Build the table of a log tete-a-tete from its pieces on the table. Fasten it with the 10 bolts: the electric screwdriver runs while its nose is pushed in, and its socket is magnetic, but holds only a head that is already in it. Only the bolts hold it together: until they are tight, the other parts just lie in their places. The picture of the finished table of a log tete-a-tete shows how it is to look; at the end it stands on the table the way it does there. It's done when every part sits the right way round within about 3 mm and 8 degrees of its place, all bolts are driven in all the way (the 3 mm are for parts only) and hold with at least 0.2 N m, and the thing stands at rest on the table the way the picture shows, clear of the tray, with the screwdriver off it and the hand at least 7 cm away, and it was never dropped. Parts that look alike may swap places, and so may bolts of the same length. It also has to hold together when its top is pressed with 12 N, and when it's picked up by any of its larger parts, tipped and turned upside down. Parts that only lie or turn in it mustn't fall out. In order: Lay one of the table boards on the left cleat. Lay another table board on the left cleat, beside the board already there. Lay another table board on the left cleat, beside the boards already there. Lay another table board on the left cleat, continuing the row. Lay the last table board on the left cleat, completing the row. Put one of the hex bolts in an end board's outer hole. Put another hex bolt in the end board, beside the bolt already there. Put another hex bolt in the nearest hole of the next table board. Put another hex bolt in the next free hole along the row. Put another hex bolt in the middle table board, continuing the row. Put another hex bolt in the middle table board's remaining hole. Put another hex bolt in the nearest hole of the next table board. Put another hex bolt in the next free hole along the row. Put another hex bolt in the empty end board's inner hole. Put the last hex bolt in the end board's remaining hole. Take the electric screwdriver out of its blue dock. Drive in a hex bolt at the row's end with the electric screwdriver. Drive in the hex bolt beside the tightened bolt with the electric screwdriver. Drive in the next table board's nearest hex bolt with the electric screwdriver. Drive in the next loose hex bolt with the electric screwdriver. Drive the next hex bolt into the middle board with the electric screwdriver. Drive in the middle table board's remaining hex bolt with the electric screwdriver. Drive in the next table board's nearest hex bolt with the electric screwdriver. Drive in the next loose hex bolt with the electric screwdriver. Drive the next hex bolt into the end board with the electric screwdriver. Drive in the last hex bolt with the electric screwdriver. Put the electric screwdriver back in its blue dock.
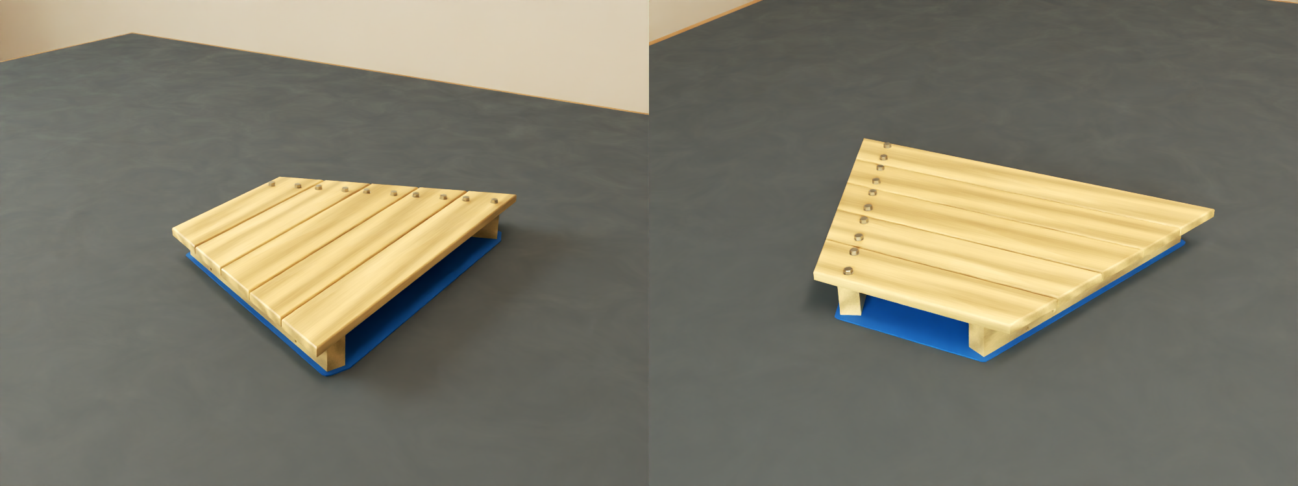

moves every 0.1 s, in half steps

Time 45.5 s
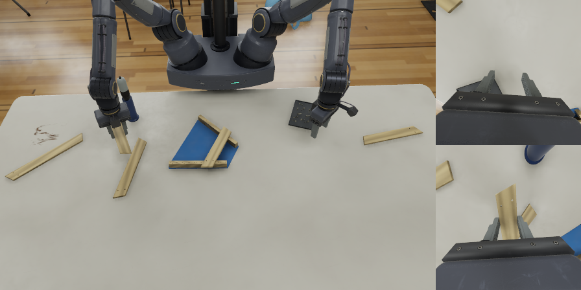C551 R404737452495600502588503547038e410625508 L588738454500600501433500425060e595631516

R599498475503430501500 L611498516500460500500
R598500482504432500500 L606496514500462500500
R601500487504434498500 L605496517499460498500
R602498489504434498500 L605496517499460498500e528522511
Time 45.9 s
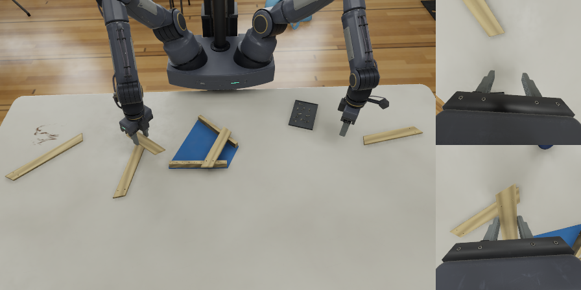C551 R423737447494600503559501581038e416627503 L609738457499600501455500411060e600633520

R606496492504432500500 L607500518500460500500
R605498490504432500500 L606504519500460500500
R603498491504432500500 L606506514500460500500
R597498492506434499500 L603504513500462500500
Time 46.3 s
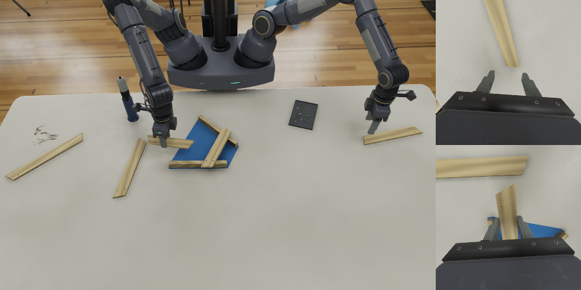C551 R448737444492600503505497600038e423630496 L635738460499600500488500401060e606640521

R601498492505434497500 L603502513501462497500
R605500494505432497500 L600502512501462497500
R602500494504432498500 L583514510499468498500
R601500492506434499500 L565528510499476498500
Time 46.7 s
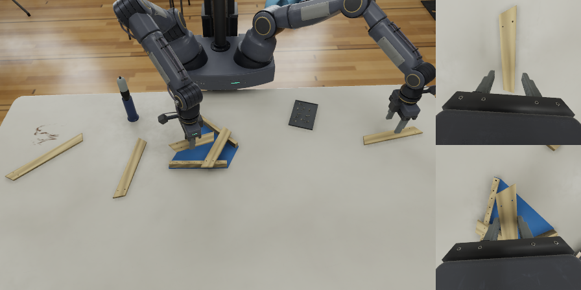C551 R471737441492600503456494590038e432635489 L656740461499600501515501401060e612651518

R600500490506434499500 L542538508500486500500
R597502492505434497500 L521538505500492500500
R591506494505438497500 L507530505
R580512495504446498500 L502518504
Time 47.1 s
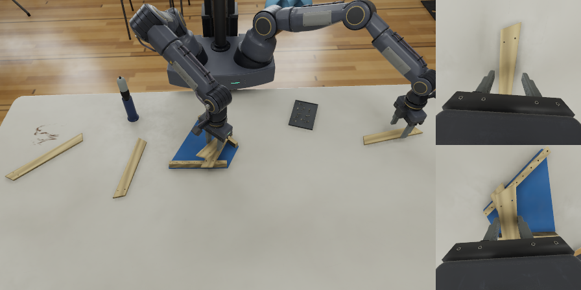C551 R492738439491599504419490558038e444643482 L663748462499600501522501403060e615659516

R556518496502460499500
R535522498502474499500
R516520501502488499500 L496496502
R503516501
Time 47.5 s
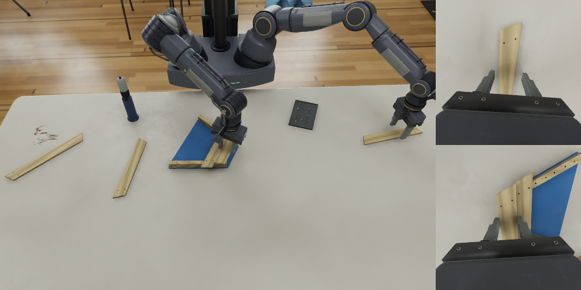C551 R501742438490599504409489539038e451649479 L663749463499600501522501403060e615659516

R498508501
hold
hold
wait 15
R499500503
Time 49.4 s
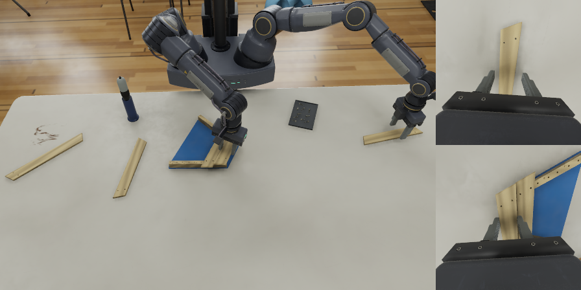C551 R501744438490599504409490539038e451650479 L663749463499600501522501403060e615659516

R499502503
R499504503
R498508501
R496510502
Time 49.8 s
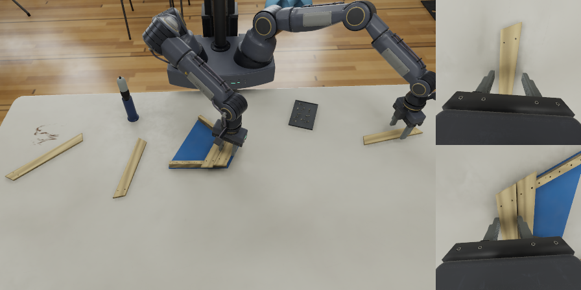C551 R501745438490599504409490539038e451650478 L663749463499600501522501403060e615659516

R496510502
R497508504
R497506504
hold
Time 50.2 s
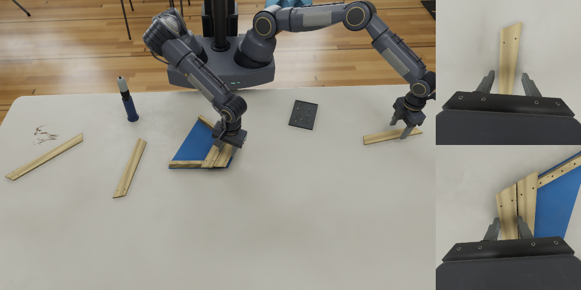C551 R501747438490599504409490539038e451651478 L663749463499600501522501403060e615659516

R498502501
hold
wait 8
R496498502500498500500
R496500502
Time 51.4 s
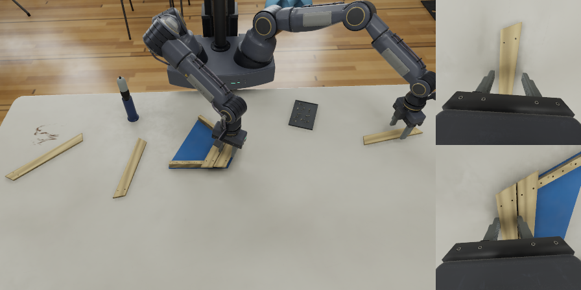C551 R501747438490599504409490539038e451652478 L663749463499600501522501403060e615659516

R495500503
hold
hold
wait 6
R497500504500498500514
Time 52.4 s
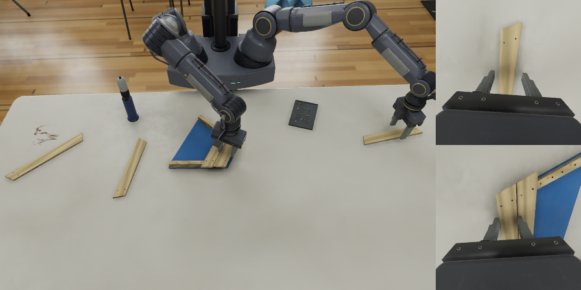C551 R501747438491599504408490539038e451651478 L663749463499600501522501403060e615659516

R497500504500498500510
hold
hold
hold
